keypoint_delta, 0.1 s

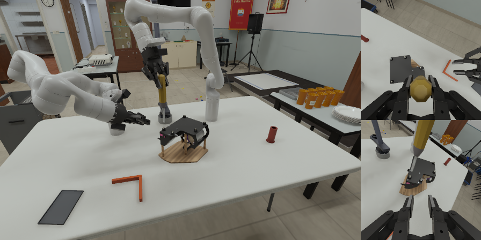R -156 356 631, 59 59 55, 80 -32 -51, 30. L -83 240 769, 35 87 -35, -71 0 -70, 32. Camera 1410, -1 49 87, 100 1 0

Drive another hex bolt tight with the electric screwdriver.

R500500500 L497505496506499506493499492
